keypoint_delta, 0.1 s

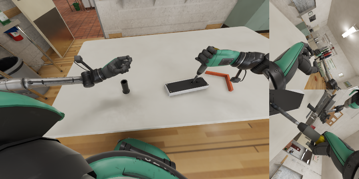R 307 282 410, -35 8 93, -93 7 -36, 0, tips 35 61 104, 20 35 71, 6 35 71, -9 30 66, -21 29 63. L -34 251 306, 88 -26 -41, -42 0 -91, 16, tips 17 -25 106, 17 -68 108, 6 -44 74, -10 -40 66, -21 -39 60. Base. Head 20 46. Camera 487, -5 82 57, 100 6 0

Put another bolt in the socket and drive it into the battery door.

R500505500500499500500499500t499503499i501509485m500510483r498512487l500510485 L500500500499500497503500505t500499500i500500500m500500500r500500499l500500500 B500500500 E500500
